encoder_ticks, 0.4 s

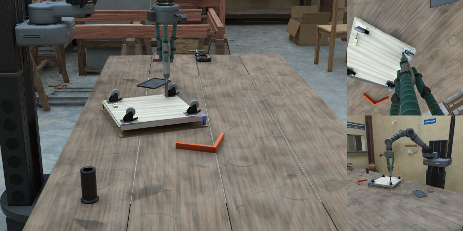R joints 0 36 43 78 -18 70 125, 575 -251 205, 0 2 -100, 2 100 2, 33. Torso joints 787. Base. Camera 598 -2219 649, 0 94 -33, 100 0 -1
2049,2452,2535,2937,1838,2842,3474,33,787,0,0,2048

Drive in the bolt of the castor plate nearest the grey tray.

2043,2460,2527,2950,1840,2835,3475,19,787,0,0,2048
